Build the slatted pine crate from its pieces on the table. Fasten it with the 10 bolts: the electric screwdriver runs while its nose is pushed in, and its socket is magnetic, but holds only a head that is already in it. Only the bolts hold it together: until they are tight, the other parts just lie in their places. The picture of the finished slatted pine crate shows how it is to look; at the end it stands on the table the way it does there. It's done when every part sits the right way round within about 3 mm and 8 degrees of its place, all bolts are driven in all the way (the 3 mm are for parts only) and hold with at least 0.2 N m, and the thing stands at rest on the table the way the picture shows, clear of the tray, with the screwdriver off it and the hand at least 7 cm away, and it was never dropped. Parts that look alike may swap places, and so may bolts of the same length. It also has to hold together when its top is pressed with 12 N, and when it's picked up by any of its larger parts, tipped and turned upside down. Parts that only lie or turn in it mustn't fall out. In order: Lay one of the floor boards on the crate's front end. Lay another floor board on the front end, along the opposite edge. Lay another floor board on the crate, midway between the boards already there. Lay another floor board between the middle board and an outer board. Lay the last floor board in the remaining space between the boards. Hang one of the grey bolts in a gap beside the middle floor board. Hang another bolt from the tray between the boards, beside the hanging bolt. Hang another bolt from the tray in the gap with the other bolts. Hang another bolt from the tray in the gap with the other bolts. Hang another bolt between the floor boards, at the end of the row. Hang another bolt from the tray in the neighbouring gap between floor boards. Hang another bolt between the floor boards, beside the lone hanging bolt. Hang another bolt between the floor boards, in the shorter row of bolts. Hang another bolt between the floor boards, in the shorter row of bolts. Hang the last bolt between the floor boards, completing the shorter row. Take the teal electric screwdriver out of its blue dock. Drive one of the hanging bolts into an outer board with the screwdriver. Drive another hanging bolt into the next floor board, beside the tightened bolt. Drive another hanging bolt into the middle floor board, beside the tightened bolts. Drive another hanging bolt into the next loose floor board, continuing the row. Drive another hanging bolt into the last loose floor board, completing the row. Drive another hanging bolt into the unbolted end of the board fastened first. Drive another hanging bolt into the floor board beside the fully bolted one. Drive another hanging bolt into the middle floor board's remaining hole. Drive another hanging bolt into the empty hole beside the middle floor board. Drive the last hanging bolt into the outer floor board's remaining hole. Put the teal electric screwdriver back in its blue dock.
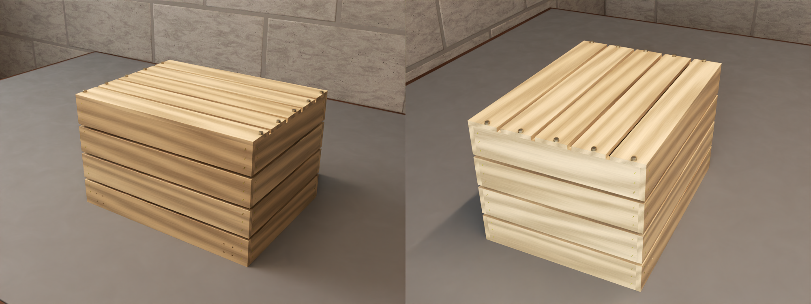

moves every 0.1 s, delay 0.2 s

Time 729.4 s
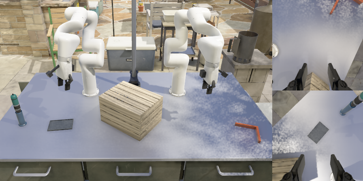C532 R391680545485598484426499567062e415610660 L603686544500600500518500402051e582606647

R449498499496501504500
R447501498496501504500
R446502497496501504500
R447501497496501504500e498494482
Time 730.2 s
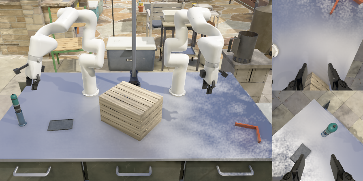C532 R344680544474593474428499569062e413606649 L603686544500600500518500402051e582606647

R472509494497501503500
R485510495
R495508495
R500505497
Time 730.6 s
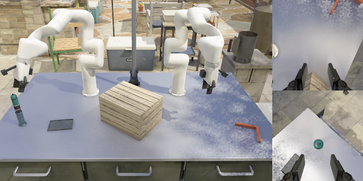C532 R327683543471591471429500571062e409604640 L603686544500600500518500402051e582606647

hold
R501500500
hold
hold
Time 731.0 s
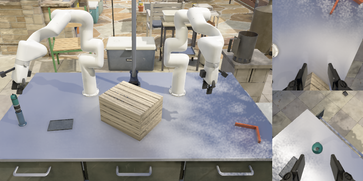C532 R325685541470591470429500571062e408604637 L603686544500600500518500402051e582606647

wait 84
R500501500
R498505498
R496510496
R493516494
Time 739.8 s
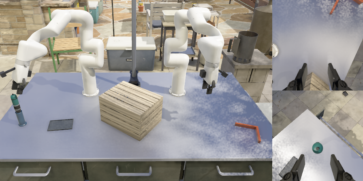C532 R325685541470590470429500571062e408604638 L603686544500600500518500402051e582606647

R490521492
R491527491
R492525492e491501477
R495520495
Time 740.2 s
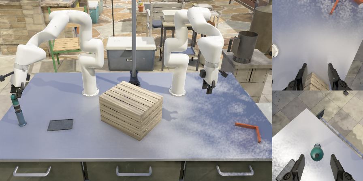C532 R322692539470591470429500571062e406604630 L603686544500600500518500402051e582606647

R497511497e494501493
R499506499
R499503500
R501502499
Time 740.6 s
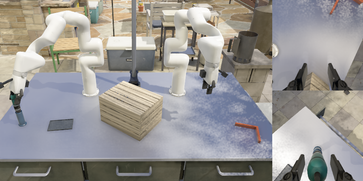C532 R320700536470591470429500571062e403604623 L603686544500600500518500402051e582606647

hold
hold
R500500500500500500460
R500500500500500500460
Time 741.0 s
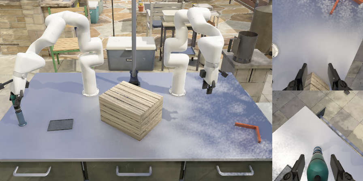C532 R320701536470591470429500571062e403604622 L603686544500600500518500402051e582606647

R500500500500500500460
hold
R500499500500500500460
R500499500500500500460
R500500500500500500463
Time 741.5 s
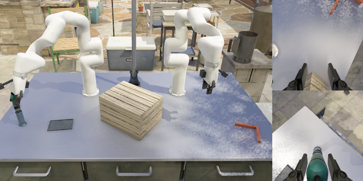C532 R320701536470591470429500571046e403604622 L603686544500600500518500402051e582606647

hold
hold
hold
hold
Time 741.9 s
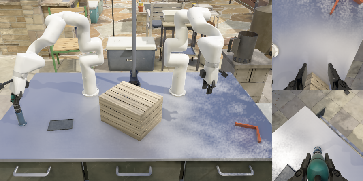C532 R320701536470591470429500571034e403604622 L603686544500600500518500402051e582606647

hold
R500499500
R500493500e494500511
R499484500
R498472501
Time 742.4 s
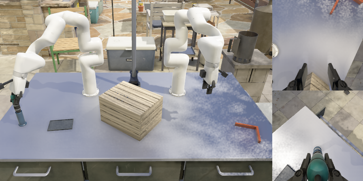C532 R320701536470591470429500571034e403604622 L603686544500600500518500402051e582606647

R499463500
R498461501
R499461499
R501462499
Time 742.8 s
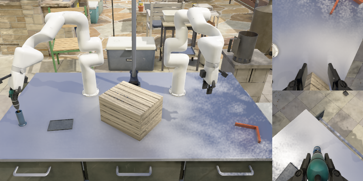C532 R320691537470591470429500571034e399605633 L603686544500600500518500402051e582606647

R506462499500499500500
R521466500501496500500
R536469500501492499500
R548474501501490499500
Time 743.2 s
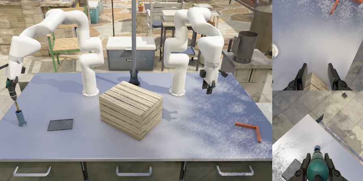C532 R321675537470591470429500570034e398606641 L603686544500600500518500402051e582606647

R551479503502490499500
R553482502502489499500
R552483500502489499500
R554483500502489499500
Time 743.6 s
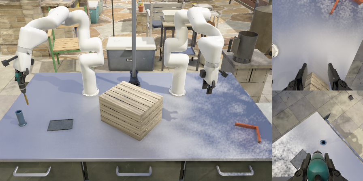C532 R339665538475591468421499561034e398609654 L603686544500600500518500402051e582606647

R556483500502489499500
R555484500501490498500
R557485500501489498500
R557486500501489499500
